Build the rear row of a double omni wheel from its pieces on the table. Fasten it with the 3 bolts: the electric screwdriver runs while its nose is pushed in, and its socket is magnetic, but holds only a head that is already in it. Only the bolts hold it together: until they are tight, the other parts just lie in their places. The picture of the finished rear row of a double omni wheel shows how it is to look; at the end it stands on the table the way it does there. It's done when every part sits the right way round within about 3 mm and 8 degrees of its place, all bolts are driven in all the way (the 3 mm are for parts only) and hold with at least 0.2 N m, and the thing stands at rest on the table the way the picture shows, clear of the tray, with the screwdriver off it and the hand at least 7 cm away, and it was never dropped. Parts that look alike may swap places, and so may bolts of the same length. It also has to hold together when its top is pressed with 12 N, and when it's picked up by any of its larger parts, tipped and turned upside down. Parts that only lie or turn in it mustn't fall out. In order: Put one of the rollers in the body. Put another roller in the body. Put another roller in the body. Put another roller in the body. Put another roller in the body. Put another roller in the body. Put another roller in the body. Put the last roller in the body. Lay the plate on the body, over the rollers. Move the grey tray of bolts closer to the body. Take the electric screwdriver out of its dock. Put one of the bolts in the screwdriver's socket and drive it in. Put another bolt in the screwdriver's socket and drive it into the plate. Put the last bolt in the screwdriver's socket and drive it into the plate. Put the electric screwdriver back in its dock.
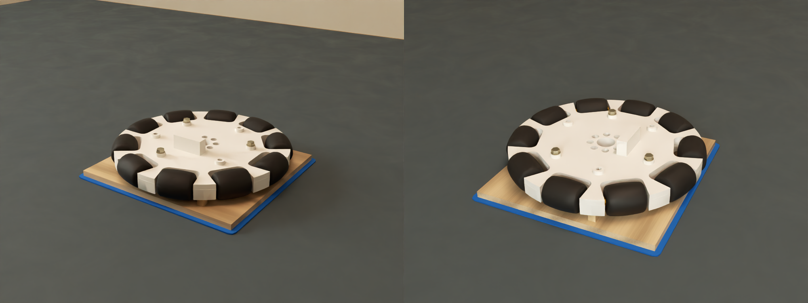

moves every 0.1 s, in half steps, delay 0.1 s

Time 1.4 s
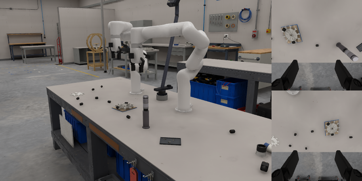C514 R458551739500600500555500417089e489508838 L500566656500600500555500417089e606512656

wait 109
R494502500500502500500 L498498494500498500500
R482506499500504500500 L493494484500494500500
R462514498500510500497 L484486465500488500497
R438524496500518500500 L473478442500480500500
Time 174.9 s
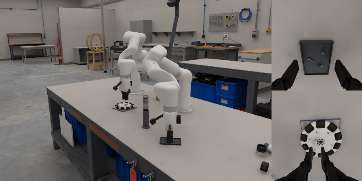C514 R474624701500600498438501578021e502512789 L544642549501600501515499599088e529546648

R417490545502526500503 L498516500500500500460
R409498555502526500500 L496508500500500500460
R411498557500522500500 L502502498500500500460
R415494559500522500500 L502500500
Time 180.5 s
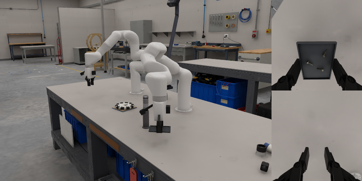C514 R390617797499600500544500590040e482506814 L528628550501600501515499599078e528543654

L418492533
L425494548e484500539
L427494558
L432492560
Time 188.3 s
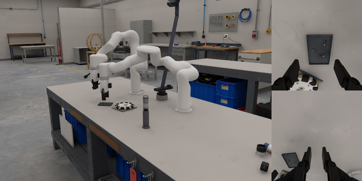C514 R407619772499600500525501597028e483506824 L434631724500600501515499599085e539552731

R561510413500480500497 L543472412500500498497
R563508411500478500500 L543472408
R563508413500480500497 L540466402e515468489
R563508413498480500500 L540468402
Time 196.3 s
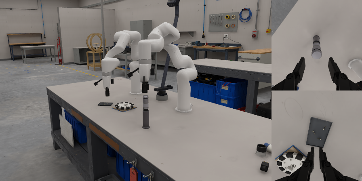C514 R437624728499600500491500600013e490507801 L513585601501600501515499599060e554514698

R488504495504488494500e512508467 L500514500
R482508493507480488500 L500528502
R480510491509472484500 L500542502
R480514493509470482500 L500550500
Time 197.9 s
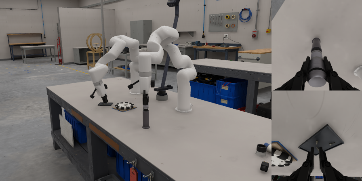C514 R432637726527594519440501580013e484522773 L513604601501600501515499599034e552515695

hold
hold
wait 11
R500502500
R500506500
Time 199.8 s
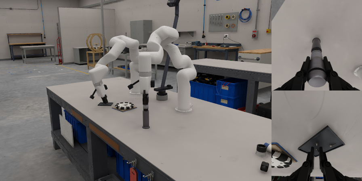C514 R432639727527594519441501580013e484523772 L513604601501600501515499599034e552515695

R502506498
R500506500
R500508502
R498508500
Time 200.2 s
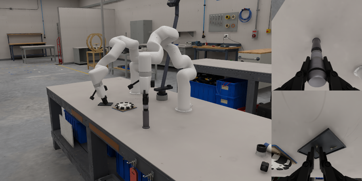C514 R432641726527594519441501580013e484523771 L513604601501600501515499599034e552515695

R500508500
R500500500
hold
hold
hold
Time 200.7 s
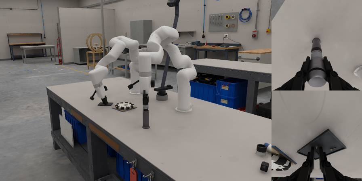C514 R432641726527594519441501580013e484524771 L513604601501600501515499599034e552515695

hold
hold
hold
R500502500
R500502500500500500487
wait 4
R500502500
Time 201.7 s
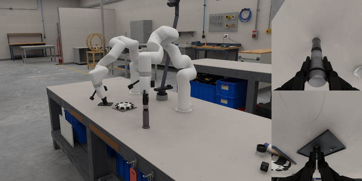C514 R432641726527594519441501580003e483524771 L513604601501600501515499599034e552515695

hold
hold
hold
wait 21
R500494500
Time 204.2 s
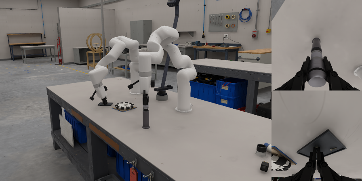C514 R432641726527594519441501580002e483524771 L513604601501600501515499599034e552515695

R500482500
R500470498498492496500
R500466500495480490500
R502468500493472486500 L500490500
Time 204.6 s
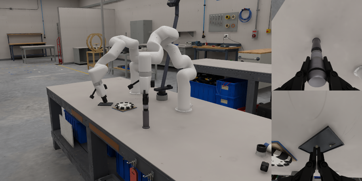C514 R432637726528594519437503578002e484522773 L513604601501600501515499599034e552515695

R500468500489470483500 L500478500
R500468500489468481500 L500464500
R498470502489468481500 L500450500
R500472496487468481500 L500436500
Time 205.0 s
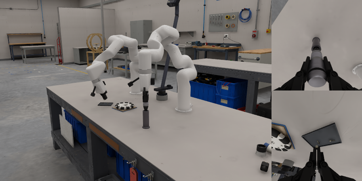C514 R432630726535591520422517560002e481521775 L513599601501600501515499599034e553515696

R496476498487470481500 L498422500
R494480500487470481500 L498414502
R494482498485470483500 L500410500
R492484496485470483500 L488410501502500502500
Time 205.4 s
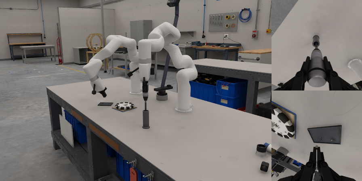C514 R431625726543588520414533538002e477521776 L513582601501600501515499599034e555514698

R488488495485470481500 L468422506506500504500
R486494495485470481500 L437452516506500506500
R484496493483472483500 L410484525506500508500
R482500493483472483500 L396506538508502508500e485504485
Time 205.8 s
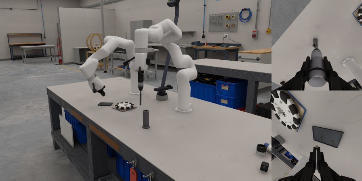C514 R429623725549585520413546517002e472524775 L506569603498600503514497599034e557512695

R480504493481472481500 L399508544506500508500
R478508493481472481500 L411510555506500508500
R476510491481472483500 L418512569505500510500
R480512491481474483500 L429510582505500510500e502504530
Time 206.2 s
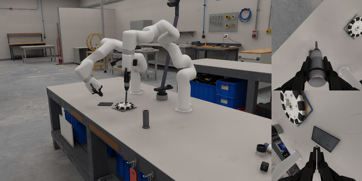C514 R424624723556581520420559488002e465529773 L483572615492599509515493599034e554514693

R482512493481474483500 L439508593505500510500
R484514495479474483500e471536488 L448508597507500510500
R490514493479474481500 L458512598508500508500
R494514496479474483500 L460512602508500508500e519506547
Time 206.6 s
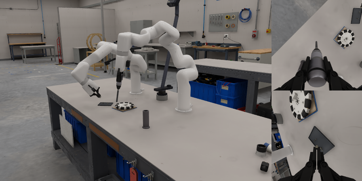C514 R421626722562576520433564464002e458537771 L470574635484598513516489598034e556514700

R496514498477474483500 L460512606506500508500
R500512498475476483500 L462510606505500510500
R502512500477476483500 L466508604507500510500
R502510498477476483500 L470508606508500508500
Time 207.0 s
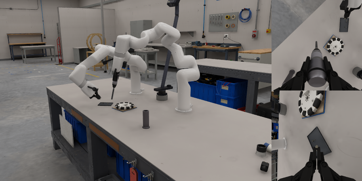C514 R420629721568571519450564441002e453543770 L462577657477596517516486598034e560516710

R504510498477476483500 L474510605506500506500
R504512502475478483500 L478510611506500508500e525516546
R508512502475478481500 L484512609506500508500
R508510500475478483500 L490512606506500508500
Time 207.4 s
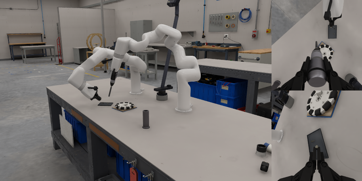C514 R421631721573565519470556423002e448547771 L457579681472594521517483597034e566518719

R512512501473478482500 L494514604506500508500
R512512503473480482500 L487522595506502508500
R512512503475480483500 L472532569506500508500
R512512503475482485500 L465538546506500506500
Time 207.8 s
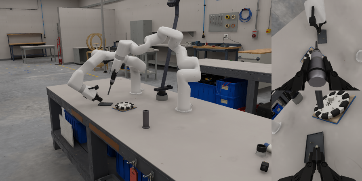C514 R424634721578559520491542410002e445551772 L454584702467591525519480596034e573522727

R510508503479486487500 L466536532506500506500
R508506502486492491500 L473528518e482512507
L483524509
R500500500498498500500 L490514505
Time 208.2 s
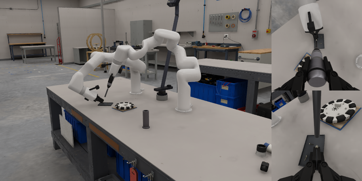C514 R426636722581555519502530405002e443554772 L448591709464589528519478596034e569524728

L496504498500500502500
hold
hold
hold
hold
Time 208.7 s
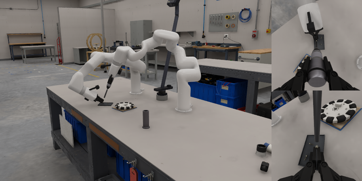C514 R426636722581555520503530405002e443554772 L447593709463589528519478596034e568525728

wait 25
R502496498500500498500
R504492496500502494500
R504490496500502492500
R504490498500502492500
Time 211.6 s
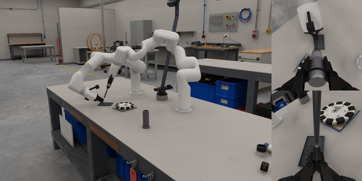C514 R426635721582553519503530405002e443554772 L447593709463589528519478596034e568525728

R506490496498502494500
R502490498498502496500
R502492498
R502494498
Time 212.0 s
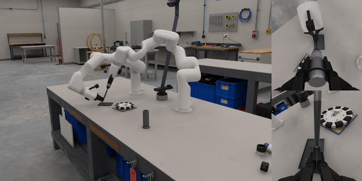C514 R427633721585550518503529404002e442555773 L447593709463589528519478596034e568525728

R502494498
R502494498
R502496498
R502496498
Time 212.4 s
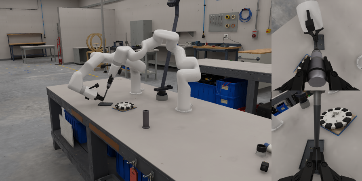C514 R427632721585550518503529404002e442555773 L447592709463589528519478596034e568524728

R500500500
hold
hold
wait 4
R502498500
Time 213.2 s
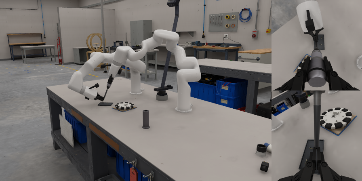C514 R427632721585550518503529404002e442555773 L447592709463589528519478596034e569524728

R502496500
R504496500
R504498498
R506500498
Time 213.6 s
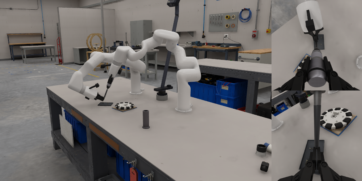C514 R428631721585550518502529404002e442554773 L447592709464589528520478595034e568524728

R506500498500498502500
R504496498501496514500
R500490498501492526500
R496488498498488534500
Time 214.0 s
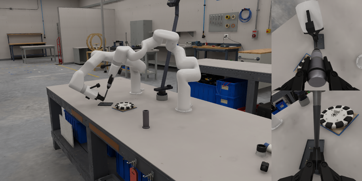C514 R428631721580556519502530405002e444552773 L448592709465589528520478595034e568524728

R498492498498492532500
R500494498495510524500
R500496504489528515500
R498498506487534511500
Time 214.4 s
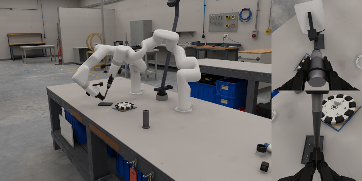C514 R427630720568571516495527404002e452539774 L447592709464589528519477595034e568524728

R502496504487536511500 L498498502
R502496504487536511500
R502498504487534509500
R502500504494518504500
